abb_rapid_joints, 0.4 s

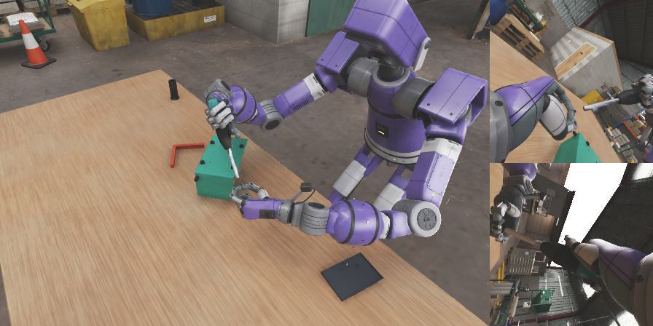R joints 77 25 -7 90 98 -51 -109, 674 -139 378, 92 38 -9, -30 84 45, 0, tips 65 96 79, 21 35 80, 5 31 73, -11 24 54. L joints 77 22 -42 79 104 -29 30, 637 -57 217, -11 -99 -6, -99 11 0, 0, tips 18 -39 106, 19 -52 108, 7 -45 63, -10 -43 56. Torso joints 362. Base. Camera 1009 461 845, -46 -61 -65, -79 61 0
T_ROB_R: MoveAbsJ [76.8,25.5,-6.9,90.2,98.0,-51.5,-108.8], vmax, fine, tool0;
T_ROB_R: g_MoveTo 0.0;
T_ROB_R: Set_thumb [64.5,95.9,78.7];
T_ROB_R: Set_index [20.9,34.6,80.5];
T_ROB_R: Set_middle [5.0,30.8,73.4];
T_ROB_R: Set_ring [-11.2,24.0,54.1];
T_ROB_L: MoveAbsJ [76.7,21.8,-42.4,78.8,104.4,-29.2,29.6], vmax, fine, tool0;
T_ROB_L: g_MoveTo 0.0;
T_ROB_L: Set_thumb [17.6,-39.2,106.4];
T_ROB_L: Set_index [19.3,-51.5,108.0];
T_ROB_L: Set_middle [6.5,-45.0,62.8];
T_ROB_L: Set_ring [-9.9,-43.0,56.3];
Set_torso [361.5];
Set_base [0.0,0.0,0.0];

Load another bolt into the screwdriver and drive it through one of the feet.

T_ROB_R: MoveAbsJ [76.4,25.1,-7.3,90.6,97.4,-51.0,-108.5], vmax, fine, tool0;
T_ROB_R: Set_thumb [64.2,95.5,79.6];
T_ROB_R: Set_index [21.4,34.5,74.5];
T_ROB_R: Set_middle [5.1,31.2,66.8];
T_ROB_R: Set_ring [-11.3,27.2,50.8];
T_ROB_L: MoveAbsJ [76.6,21.8,-42.4,78.9,104.4,-29.2,29.5], vmax, fine, tool0;
T_ROB_L: Set_thumb [17.9,-43.8,104.2];
T_ROB_L: Set_index [20.3,-46.5,104.9];
T_ROB_L: Set_middle [6.5,-45.0,62.7];
T_ROB_L: Set_ring [-9.9,-42.8,56.2];
